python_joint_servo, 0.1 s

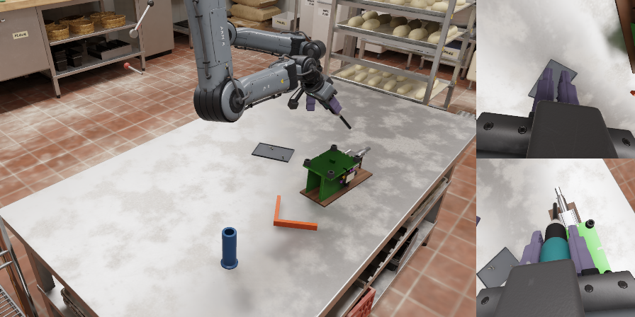R joints 3 17 -51 101 11 -51 15, 442 12 1048, 61 30 -73, 48 -88 4, 34. L joints 4 0 12 79 -46 -81 30, 431 235 943, 0 -13 -99, -7 -99 13, 10. Torso joints 716. Base. Camera 51 -1184 1616, 6 84 -53, 100 -7 1
right.servo_j([0.047, 0.288, -0.884, 1.767, 0.192, -0.893, 0.264])
right.gripper.move(0.034)
left.servo_j([0.073, -0.008, 0.216, 1.371, -0.806, -1.418, 0.520])
left.gripper.move(0.010)
torso.move(0.716)
base.move(0.000, 0.000, 0.000)

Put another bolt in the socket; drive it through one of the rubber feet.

right.servo_j([0.026, 0.206, -0.658, 1.817, -0.015, -1.246, 0.313])
right.gripper.move(0.025)
left.servo_j([0.039, 0.027, 0.183, 1.342, -0.926, -1.313, 0.368])
